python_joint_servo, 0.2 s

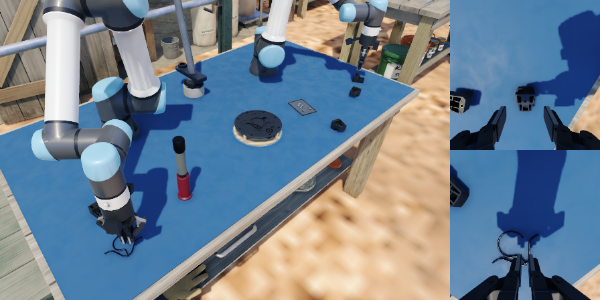R joints -39 20 114 133 90 6, 557 -647 54, 1 0 -100, 70 71 1, 10. L joints -52 8 122 129 90 -28, 449 694 93, 0 -1 -100, -41 91 -1, 58. Camera 1108 -780 788, -57 50 -65, 66 75 0
right.servo_j([-0.675, 0.341, 1.985, 2.325, 1.566, 0.104])
right.gripper.move(0.010)
left.servo_j([-0.904, 0.135, 2.129, 2.259, 1.568, -0.482])
left.gripper.move(0.058)

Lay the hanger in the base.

right.servo_j([-0.674, 0.341, 1.987, 2.330, 1.567, 0.103])
left.servo_j([-0.904, 0.144, 2.137, 2.282, 1.572, -0.482])
